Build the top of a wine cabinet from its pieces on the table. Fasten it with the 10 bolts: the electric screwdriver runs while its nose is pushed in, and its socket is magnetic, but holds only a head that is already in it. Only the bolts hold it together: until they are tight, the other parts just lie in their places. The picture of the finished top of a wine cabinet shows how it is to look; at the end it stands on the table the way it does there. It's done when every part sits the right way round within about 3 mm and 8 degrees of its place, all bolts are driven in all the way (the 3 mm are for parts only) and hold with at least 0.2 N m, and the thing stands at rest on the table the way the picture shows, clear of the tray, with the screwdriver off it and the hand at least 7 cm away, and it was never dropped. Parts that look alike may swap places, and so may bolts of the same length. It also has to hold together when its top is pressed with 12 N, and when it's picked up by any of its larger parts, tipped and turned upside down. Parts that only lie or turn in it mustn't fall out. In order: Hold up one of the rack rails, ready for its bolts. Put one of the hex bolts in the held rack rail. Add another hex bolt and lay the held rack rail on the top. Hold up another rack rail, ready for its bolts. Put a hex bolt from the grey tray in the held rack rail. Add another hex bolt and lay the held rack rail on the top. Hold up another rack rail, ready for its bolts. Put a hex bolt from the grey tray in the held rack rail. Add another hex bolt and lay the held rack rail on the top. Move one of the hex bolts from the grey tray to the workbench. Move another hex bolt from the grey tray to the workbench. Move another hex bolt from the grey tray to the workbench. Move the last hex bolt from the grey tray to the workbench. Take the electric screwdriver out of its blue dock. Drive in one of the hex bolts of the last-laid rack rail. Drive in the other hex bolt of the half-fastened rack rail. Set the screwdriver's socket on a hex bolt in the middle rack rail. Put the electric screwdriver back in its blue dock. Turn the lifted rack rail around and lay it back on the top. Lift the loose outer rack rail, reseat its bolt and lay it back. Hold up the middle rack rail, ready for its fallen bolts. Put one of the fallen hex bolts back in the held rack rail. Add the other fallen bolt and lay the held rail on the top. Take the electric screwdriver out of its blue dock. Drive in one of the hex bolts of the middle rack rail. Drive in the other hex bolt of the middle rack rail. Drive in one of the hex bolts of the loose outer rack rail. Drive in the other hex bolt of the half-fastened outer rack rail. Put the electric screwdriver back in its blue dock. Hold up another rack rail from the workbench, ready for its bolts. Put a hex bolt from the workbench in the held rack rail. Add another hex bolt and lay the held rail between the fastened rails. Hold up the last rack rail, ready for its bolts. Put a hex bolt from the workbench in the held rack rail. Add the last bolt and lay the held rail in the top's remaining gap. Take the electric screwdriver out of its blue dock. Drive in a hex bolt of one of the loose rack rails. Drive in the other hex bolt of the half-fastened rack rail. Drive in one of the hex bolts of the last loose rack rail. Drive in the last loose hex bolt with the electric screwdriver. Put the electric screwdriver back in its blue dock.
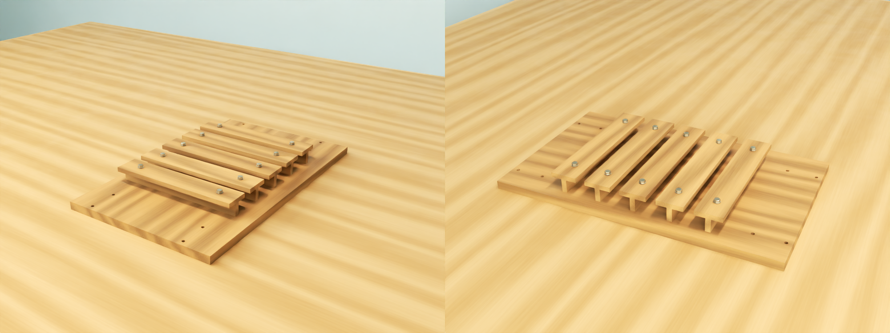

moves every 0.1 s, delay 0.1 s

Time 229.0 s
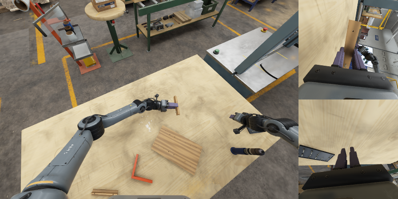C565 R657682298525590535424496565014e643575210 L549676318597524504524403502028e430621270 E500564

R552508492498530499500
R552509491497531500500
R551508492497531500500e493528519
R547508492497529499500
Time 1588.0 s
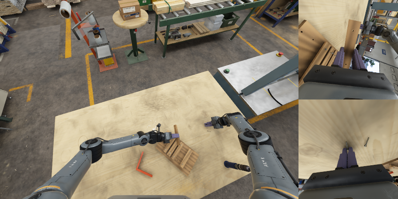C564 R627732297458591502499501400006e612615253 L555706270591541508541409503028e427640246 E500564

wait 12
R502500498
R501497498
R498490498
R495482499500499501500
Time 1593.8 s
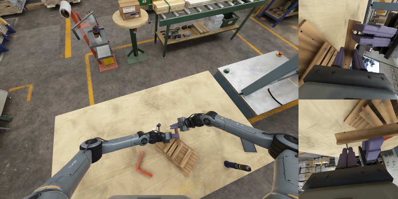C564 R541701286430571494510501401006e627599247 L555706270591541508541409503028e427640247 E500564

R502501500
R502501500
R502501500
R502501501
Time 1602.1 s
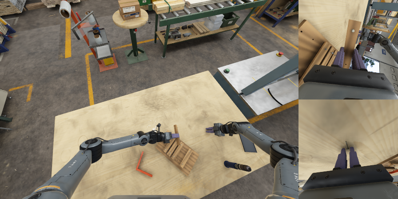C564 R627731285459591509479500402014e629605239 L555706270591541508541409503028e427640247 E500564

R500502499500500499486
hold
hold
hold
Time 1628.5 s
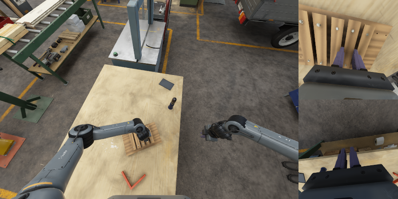C564 R594695276500600501484501401014e638582233 L489726275502600503594497534028e418627266 E500564

L500501501499500505500
L501500501
hold
L501500499
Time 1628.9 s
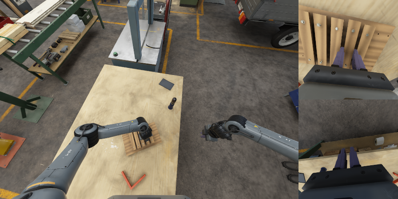C564 R593695276500600501484501401014e638582233 L489726275498600502594501534028e421628267 E500564

L501499498
L501499498
hold
L500500499
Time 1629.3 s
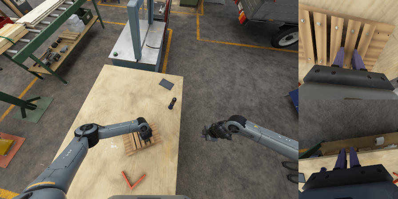C564 R593695276500600501484501401014e638582233 L489726275498600502594501534028e422628266 E500564

hold
hold
hold
hold
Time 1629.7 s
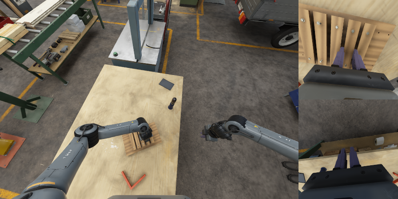C564 R593695276500600501484501401014e638581233 L489726274498600502594501534028e421628266 E500564

hold
hold
hold
hold
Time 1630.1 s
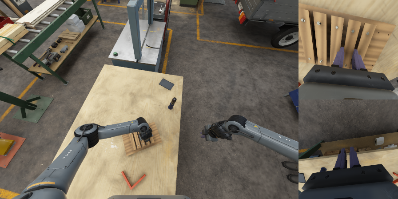C564 R593695276500600501484501401014e638581233 L489726274498600502594501534028e421628266 E500564

hold
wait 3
L500500500500498500500
L500500500500496500500
L500500499500498500500
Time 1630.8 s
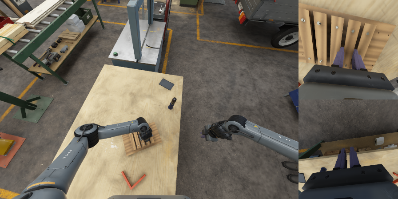C564 R593695276500600501484501401014e638581233 L489726274498600502593501536028e421628266 E500564

L500500498500503500500
L500500499499505500500
L500500501499504500500
L500500502500500500500
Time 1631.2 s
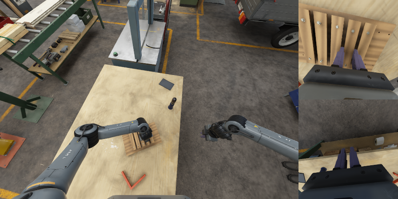C564 R593695276500600501484501401014e638582233 L489726274498600502595501532028e422628267 E500564

L499500502500496500500
L499500500500495500500
L500500499
L500500499500501500500
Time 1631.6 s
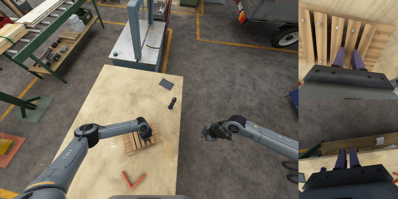C564 R593695276500600501484501401014e638581233 L489726275498600502593501536028e421628266 E500564

L501500499500505500500
L500500501
L500500502
L499500501500498500500
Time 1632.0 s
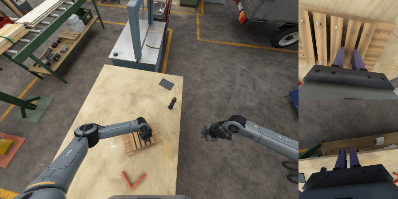C564 R594695276500600501484501401014e638581233 L489726275498600502595501532028e422628267 E500564

L500500500500496500500
L500500499
L500500499500500500500
L500500499500502500500
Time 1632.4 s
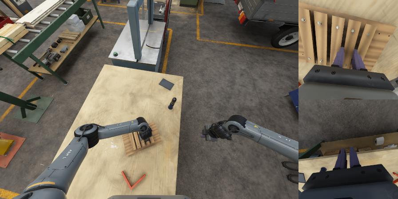C564 R593695276500600501484501401014e638581233 L489726274498600502593501536028e421628266 E500564

L500501500
hold
L500501500
L500501500
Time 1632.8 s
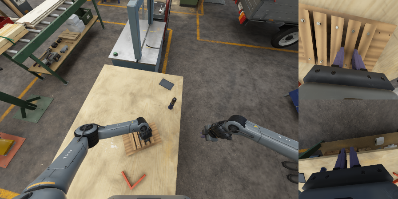C564 R593695276500600501484501401014e638581233 L489726274498600502594501534028e421628266 E500564

L500501500
hold
hold
hold
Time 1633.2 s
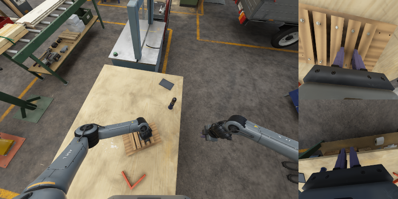C564 R593695276500600501484501401014e638581233 L489726274498600502594501534028e422628266 E500564

hold
hold
hold
hold
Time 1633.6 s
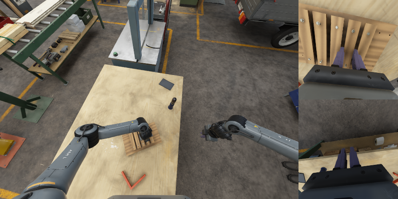C564 R593695276500600501484501401014e638582233 L489726274498600502594501534028e422628266 E500564

hold
hold
hold
hold
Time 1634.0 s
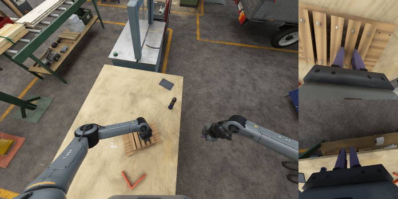C564 R593695276500600501484501401014e638582233 L489726274498600502594501534028e422628266 E500564

hold
hold
hold
hold
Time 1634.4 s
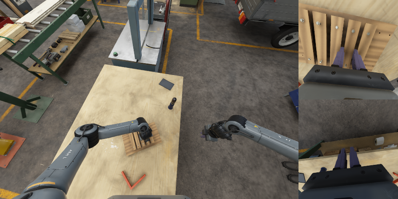C564 R593695276500600501484501401014e638582233 L489726274498600502594501534028e422628266 E500564

hold
hold
hold
hold
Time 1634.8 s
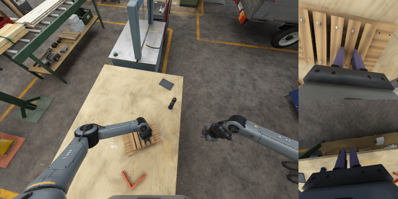C564 R593695276500600501484501401014e638581233 L489726274498600502594501534028e422628266 E500564

hold
hold
hold
hold
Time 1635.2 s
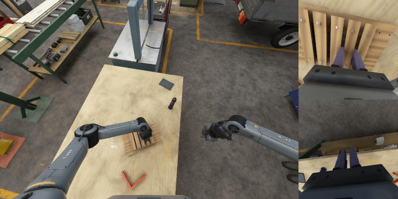C564 R593695276500600501484501401014e638582233 L489726274498600502594501534028e422628266 E500564

hold
hold
hold
hold
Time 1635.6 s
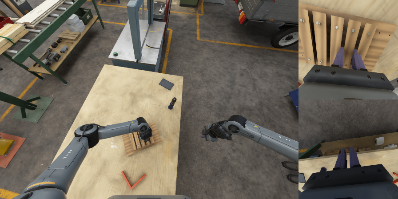C564 R593695276500600501484501401014e638581233 L489726274498600502594501534028e422628266 E500564

hold
hold
hold
hold
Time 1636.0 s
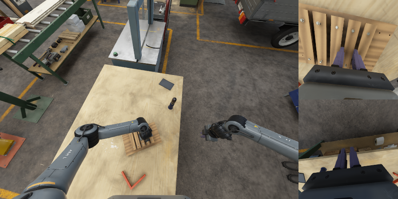C564 R593695276500600501484501401014e638581233 L489726274498600502594501534028e422628266 E500564

hold
hold
hold
hold
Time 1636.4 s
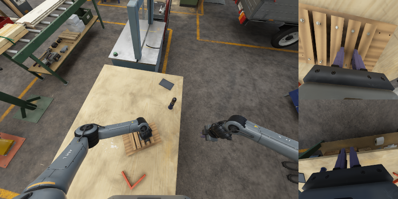C564 R593695276500600501484501401014e638581233 L489726274498600502594501534028e422628266 E500564

hold
hold
hold
hold
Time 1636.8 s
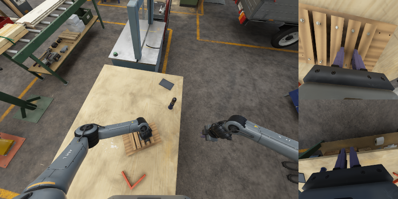C564 R593695276500600501484501401014e638581233 L489726274498600502594501534028e422628266 E500564

hold
hold
hold
hold
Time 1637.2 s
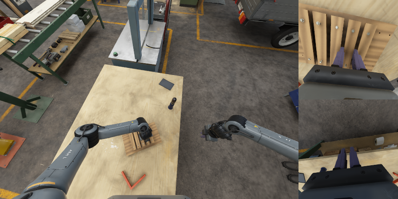C564 R593695276500600501484501401014e638581233 L489726274498600502594501534028e422628266 E500564

hold
hold
hold
hold
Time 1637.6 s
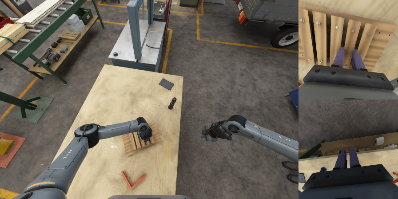C564 R593695276500600501484501401014e638581233 L489726274498600502594501534028e422628266 E500564

L500500500500500500514
hold
hold
hold
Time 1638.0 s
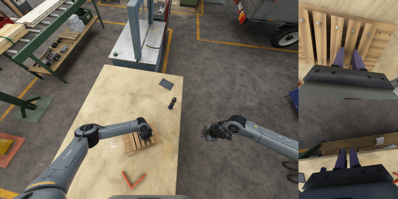C564 R593695276500600501484501401014e638581233 L489726274498600501594501534029e422628266 E500564

hold
L500500500500500500497
hold
hold
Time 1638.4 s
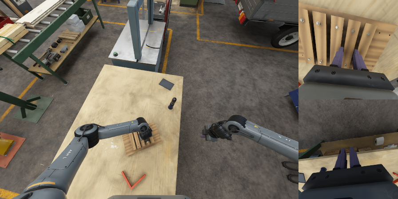C564 R593695276500600501484501401014e638581233 L489726274498600501594501534032e422628266 E500564

L500500500500500500507
hold
hold
hold
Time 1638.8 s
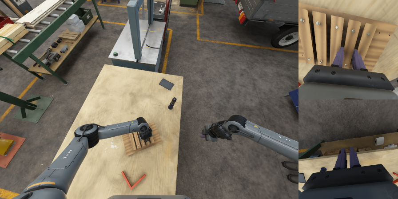C564 R593695276500600501484501401014e638581233 L489726274498600501594501534029e422628266 E500564

hold
hold
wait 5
L500500500500500502500
L500500500499500504500
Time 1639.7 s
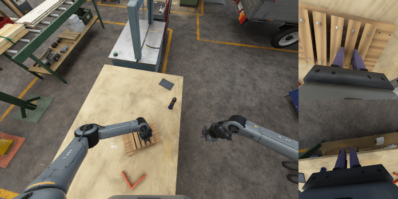C564 R593695276500600501484501401014e638582233 L489726274498600501594502534029e422628266 E500564

L500499500499500504500
L500499500500500501500
L500499500501500497500
L500499500502500494500
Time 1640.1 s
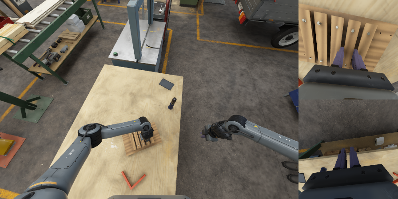C564 R593695276500600501484501401014e638581233 L489726274495600501594505534029e423628266 E500564

L500499500502500494500
L500499500
L500499500498500504500
L500499501497500508500
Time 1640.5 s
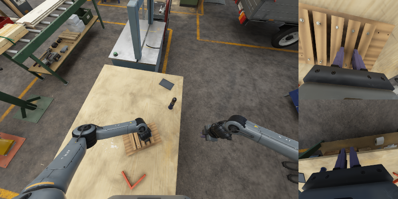C564 R593695276500600501484501401014e638581233 L489726274500600503594499534029e421628266 E500564

L501498501497500508500
hold
L500498500501500499500
L500497500502500496500
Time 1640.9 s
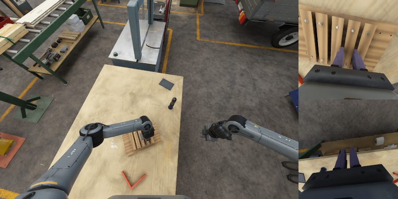C564 R594695276500600501484501401014e638581233 L489725274491600499594508534029e426628267 E500564

L500498500502500495500
L500499500502500495500
hold
hold
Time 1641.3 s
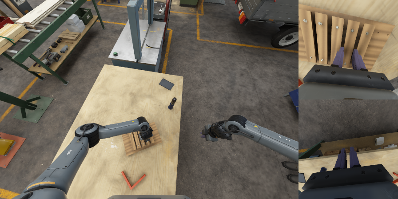C564 R593695276500600501484501401014e638581233 L489724274498600502594501534029e421628266 E500564

hold
hold
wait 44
L500499500
L500498500
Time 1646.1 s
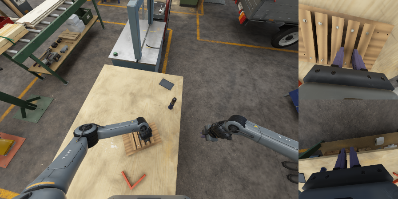C564 R593695276500600501484501401014e638582233 L489724274498600502594501534029e421628266 E500564

L500496500
L500494500
L500490500
L500485500
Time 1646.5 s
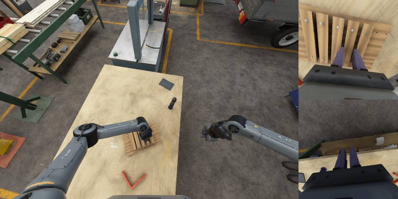C564 R593695276500600501484501401014e638581233 L489722274498600502594501534029e420627267 E500564

L499482500
L499482500e499491507
L499486500
L500492500e501493507
